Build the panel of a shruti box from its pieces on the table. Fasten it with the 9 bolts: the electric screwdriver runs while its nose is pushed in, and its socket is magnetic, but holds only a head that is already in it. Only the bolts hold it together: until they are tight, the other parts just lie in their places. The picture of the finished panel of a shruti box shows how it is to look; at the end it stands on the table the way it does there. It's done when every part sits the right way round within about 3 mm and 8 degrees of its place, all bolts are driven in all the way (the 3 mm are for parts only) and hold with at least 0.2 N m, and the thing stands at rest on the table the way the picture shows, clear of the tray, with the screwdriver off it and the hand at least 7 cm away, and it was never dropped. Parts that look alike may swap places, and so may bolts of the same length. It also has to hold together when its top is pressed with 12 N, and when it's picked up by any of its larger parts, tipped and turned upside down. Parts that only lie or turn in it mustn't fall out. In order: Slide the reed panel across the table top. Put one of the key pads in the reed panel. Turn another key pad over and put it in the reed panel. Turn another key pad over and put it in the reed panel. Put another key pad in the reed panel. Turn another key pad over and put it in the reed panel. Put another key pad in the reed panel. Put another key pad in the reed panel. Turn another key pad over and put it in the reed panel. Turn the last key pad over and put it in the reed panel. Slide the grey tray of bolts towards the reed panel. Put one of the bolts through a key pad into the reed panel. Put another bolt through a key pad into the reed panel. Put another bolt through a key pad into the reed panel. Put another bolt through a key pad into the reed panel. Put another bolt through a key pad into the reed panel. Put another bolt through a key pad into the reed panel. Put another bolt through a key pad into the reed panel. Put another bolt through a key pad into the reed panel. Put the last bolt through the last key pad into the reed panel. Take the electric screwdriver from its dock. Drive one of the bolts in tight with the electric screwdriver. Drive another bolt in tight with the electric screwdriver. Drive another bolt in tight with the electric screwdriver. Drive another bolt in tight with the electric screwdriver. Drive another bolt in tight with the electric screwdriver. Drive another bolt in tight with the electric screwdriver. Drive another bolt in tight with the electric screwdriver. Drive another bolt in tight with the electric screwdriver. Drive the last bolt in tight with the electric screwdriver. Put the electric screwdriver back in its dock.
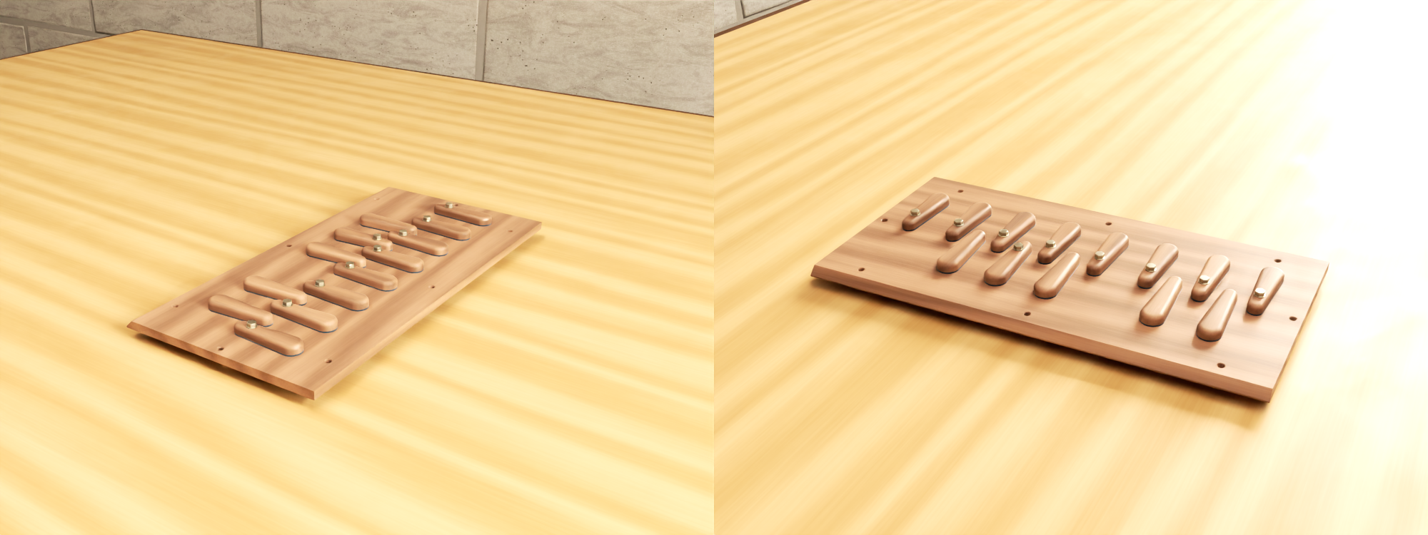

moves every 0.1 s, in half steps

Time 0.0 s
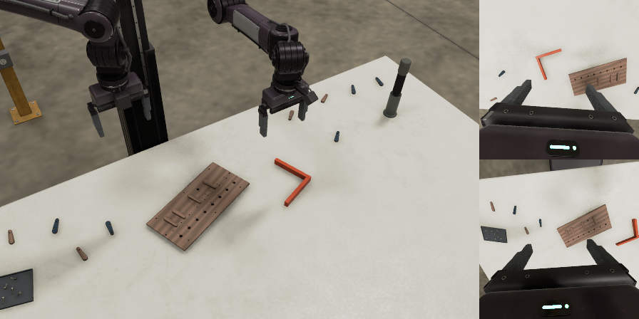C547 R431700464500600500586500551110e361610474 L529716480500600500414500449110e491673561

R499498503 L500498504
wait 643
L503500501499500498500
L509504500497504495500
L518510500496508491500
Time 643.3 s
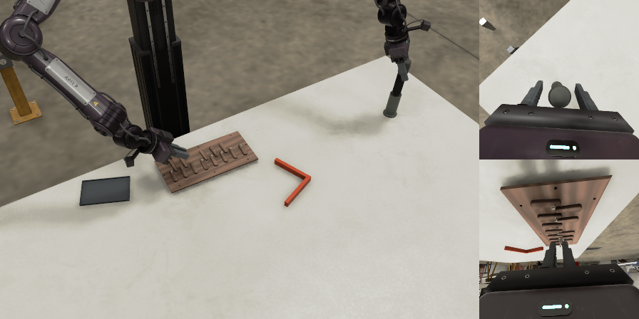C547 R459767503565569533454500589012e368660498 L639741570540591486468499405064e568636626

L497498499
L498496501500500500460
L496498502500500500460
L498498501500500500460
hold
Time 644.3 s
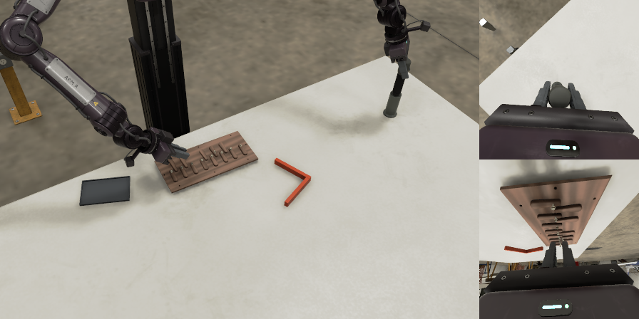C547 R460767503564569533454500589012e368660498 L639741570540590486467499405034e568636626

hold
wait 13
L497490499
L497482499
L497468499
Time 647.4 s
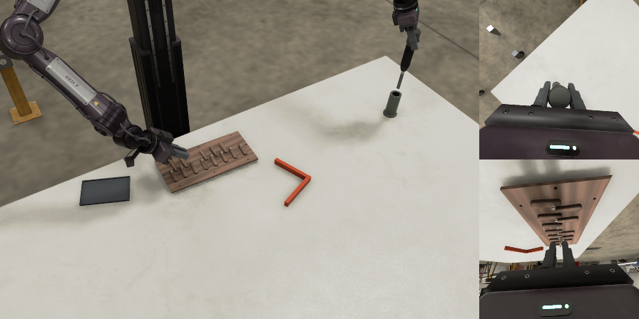C547 R459767503565569533454500589012e368660498 L639713569540590485467499405034e567629636

B500494500
B500481500
B500468500
B500464500
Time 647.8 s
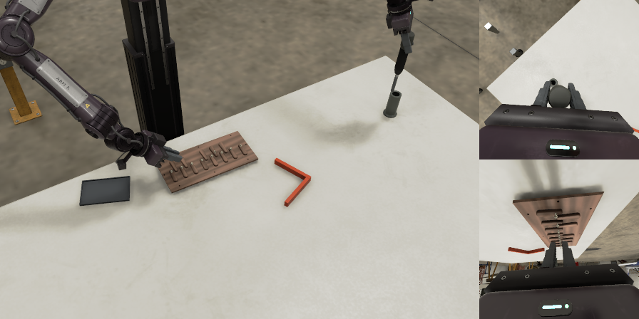C547 R452767499564569533454500589012e362659494 L631714565540591485468499405034e560628633

B500470500
L496494502 B500485500
hold
hold
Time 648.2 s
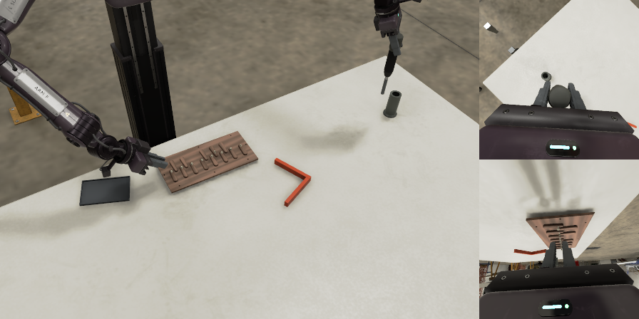C547 R445767495565568534454500589012e355660490 L624713561541590485467499405034e553629628

hold
hold
hold
hold
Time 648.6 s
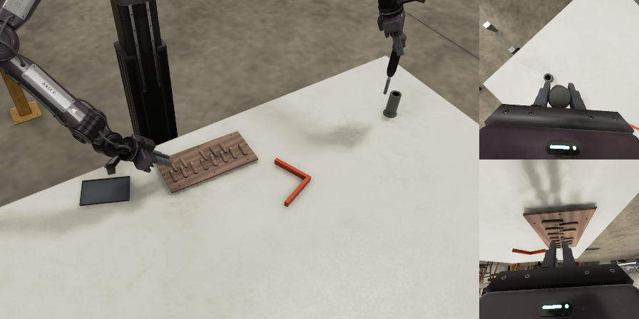C547 R446767495564569533454500589012e355659491 L626713562540590485468499405034e553628629

hold
hold
hold
R499498503 L499498503
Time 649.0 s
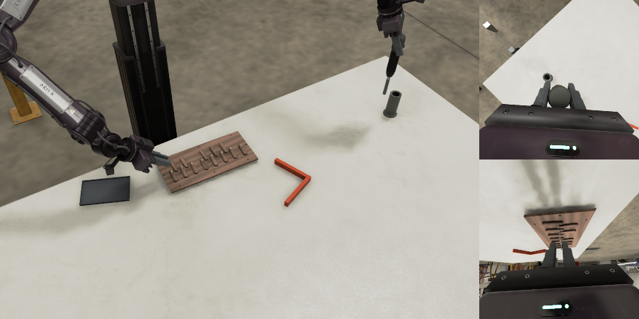C547 R446767495564569533454500589012e355660490 L626714562540590485467499405034e553629629

hold
hold
hold
hold
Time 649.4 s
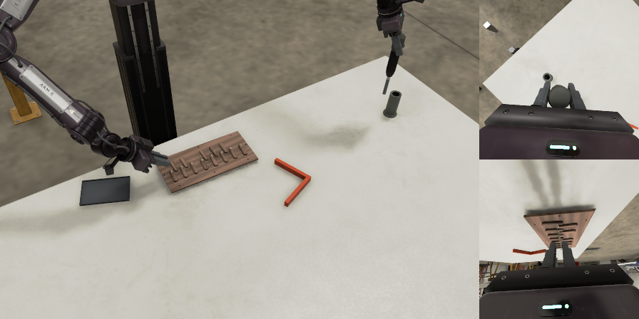C547 R446767495565569533454500589012e355659491 L625713562540590485468499405034e553629629

hold
hold
hold
hold
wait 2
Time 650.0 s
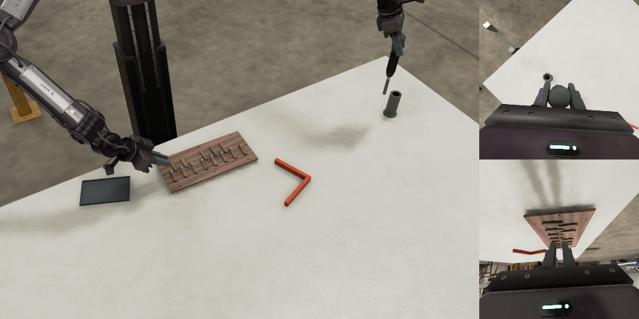C547 R446767495564569533454500589012e355659491 L625713562540590485468499405034e553629629

hold
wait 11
R498500501497500499488 L494494501
R503500505488496497500 L483494497503504501500
R510502511474490497500 L469496491504512503500
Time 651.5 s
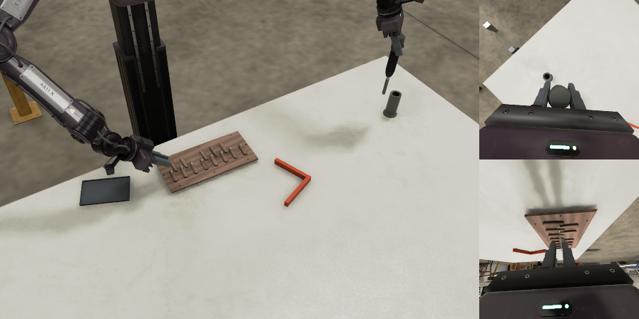C547 R446767495565569532453503588012e355659491 L625713562540591485467499406034e553628629

R520504519452482497500 L444498480506520504500
R528504526433474495500 L424500477509526505500
R532502529424468499500 L415500472510530506500
R534502530422466504500e534514492 L413500471512532506500
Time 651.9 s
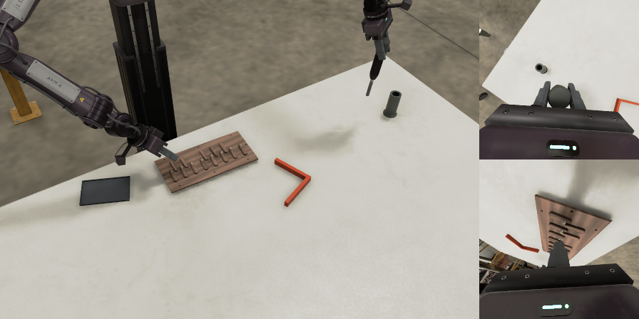C547 R453768501562578509438542566000e356660491 L610714556533593484449504414034e553628630

R534504530421464511500 L411500467510532506500
R534504528422464518500 L411502467510532506500
R534504528425464523500 L411502467510532506500
R532502529427464529500e601530498 L411500467508534507500e507492477
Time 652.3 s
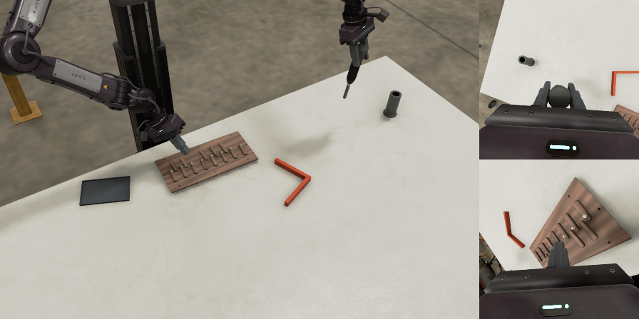C547 R461769507554581478419557514000e369666489 L591715549525595484429507430034e553629628

R531502532428464535500 L410500470506534508500
R530502530431464540500 L412500469505532506500
R530502530435466545500 L412502469505534506500
R526504527441470544500 L412502469505534506500
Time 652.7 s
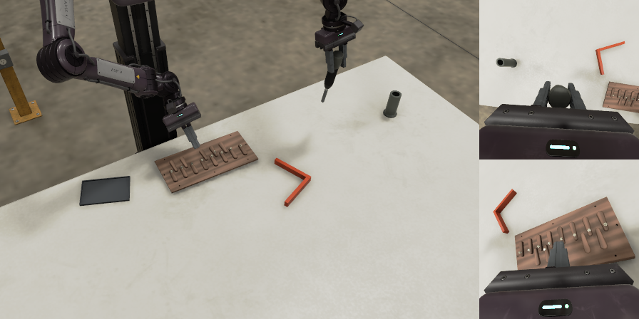C547 R468770514540576449409525466000e395672493 L571716542516597483413506451034e554628624

R518512523458480533500 L410500470505534506500
R510520515477488522500 L409498468505534506500
R503526505490496511500 L411498467503534505500e505494455
R499526503 L410498470503534505500
